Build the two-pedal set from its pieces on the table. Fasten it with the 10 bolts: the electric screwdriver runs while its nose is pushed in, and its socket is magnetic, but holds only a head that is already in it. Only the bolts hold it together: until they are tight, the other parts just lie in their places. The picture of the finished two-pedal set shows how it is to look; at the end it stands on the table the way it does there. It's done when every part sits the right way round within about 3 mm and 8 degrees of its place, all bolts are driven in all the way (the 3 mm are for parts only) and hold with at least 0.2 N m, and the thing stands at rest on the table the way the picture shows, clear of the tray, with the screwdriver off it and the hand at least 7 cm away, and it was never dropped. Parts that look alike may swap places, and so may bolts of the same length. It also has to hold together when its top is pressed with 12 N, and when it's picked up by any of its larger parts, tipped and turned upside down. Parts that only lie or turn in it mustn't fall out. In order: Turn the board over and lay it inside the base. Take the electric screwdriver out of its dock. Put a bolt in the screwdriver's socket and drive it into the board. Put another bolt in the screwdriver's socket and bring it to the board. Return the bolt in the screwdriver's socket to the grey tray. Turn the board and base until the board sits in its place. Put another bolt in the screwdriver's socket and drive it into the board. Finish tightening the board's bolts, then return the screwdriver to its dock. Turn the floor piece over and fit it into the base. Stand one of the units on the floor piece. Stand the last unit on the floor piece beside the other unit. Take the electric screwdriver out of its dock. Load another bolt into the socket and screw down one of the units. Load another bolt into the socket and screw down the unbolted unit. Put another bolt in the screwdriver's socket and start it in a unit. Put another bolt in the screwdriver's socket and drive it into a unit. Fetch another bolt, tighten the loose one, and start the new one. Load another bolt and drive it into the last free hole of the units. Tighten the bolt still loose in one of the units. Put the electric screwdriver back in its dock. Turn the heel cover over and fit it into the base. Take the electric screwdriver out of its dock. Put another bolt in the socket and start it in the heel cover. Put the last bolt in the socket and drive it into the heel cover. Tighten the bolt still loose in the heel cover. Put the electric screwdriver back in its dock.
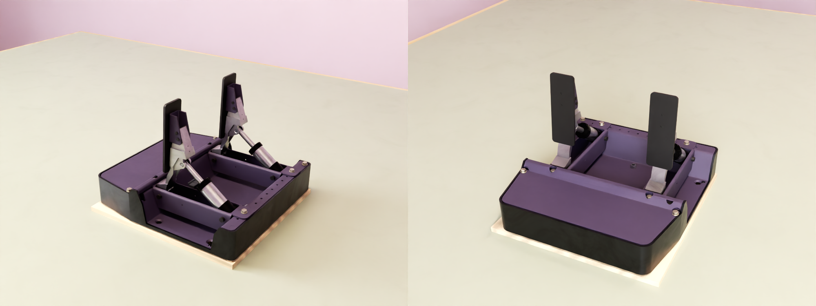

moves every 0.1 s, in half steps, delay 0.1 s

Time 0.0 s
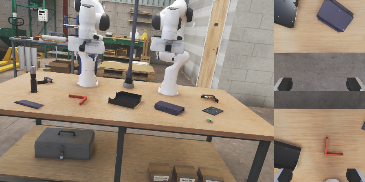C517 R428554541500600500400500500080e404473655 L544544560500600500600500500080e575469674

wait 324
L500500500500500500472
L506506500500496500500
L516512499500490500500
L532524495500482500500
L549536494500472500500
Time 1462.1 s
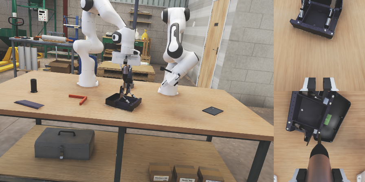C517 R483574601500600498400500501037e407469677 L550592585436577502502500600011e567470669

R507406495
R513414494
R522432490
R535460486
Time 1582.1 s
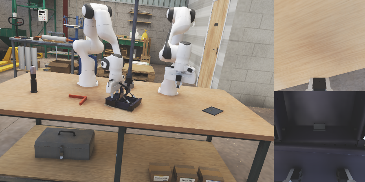C517 R468622592501600500465500406050e421482644 L573589572500600500594500465000e577470668

R504510501
R503506501
R503500501
R501490502
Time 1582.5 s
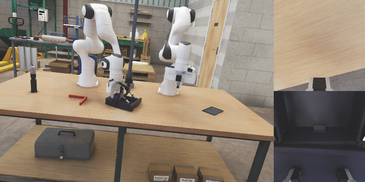C517 R468622592501600500465500406050e421482644 L573589572500600500594500465000e577470668

R496474501
R490460501501500502500
R491452503
R492454507
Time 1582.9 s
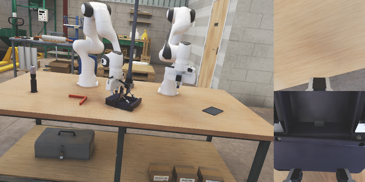C517 R467616593500600500465500406050e419479648 L573589572500600500594500465000e577470668

R493464505
R496476501
hold
R500496500
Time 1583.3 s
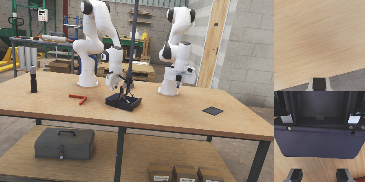C517 R466609593500600500465500406050e415475655 L573589572500600500594500465000e577470668

hold
R500498500498500501500
hold
hold
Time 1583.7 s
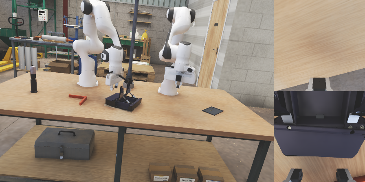C517 R466609593500600500465500406050e415475655 L573589572500600500594500465000e577470668

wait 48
R500500500500500500526
R502506499500502500500
R504514499
R506526498500504500500
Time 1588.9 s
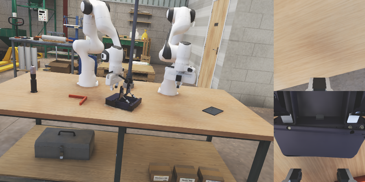C517 R466609593500600500464500407060e415475655 L573589572500600500594500465000e577470668

R509534497500508500500
R508536497502508499500
R507534495499506498500
R503530497499504498500
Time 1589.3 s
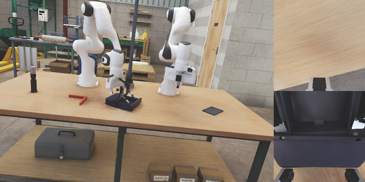C517 R468616593500600500460500408076e418478649 L573589572500600500594500465000e577470668

R503524501
R500516500
R501512502
R500508500
